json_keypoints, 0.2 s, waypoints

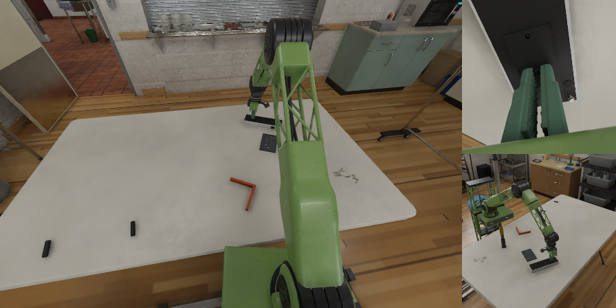R 993 82 35, 2 3 -100, -97 24 -1, 7. Base. Head 2 48. Camera 19 197 747, 67 2 -74, 3 -100 0
{"arm": {"points": [991.0, 79.2, 155.0, 1005.8, 79.1, 35.2, 979.9, 85.4, 34.9]}, "base": [0.0, 0.0, 0.000], "head": [0.034, 0.836]}

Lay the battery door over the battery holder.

{"arm": {"points": [991.6, 82.3, 153.8, 1002.6, 79.8, 33.9, 983.2, 84.5, 33.7]}}
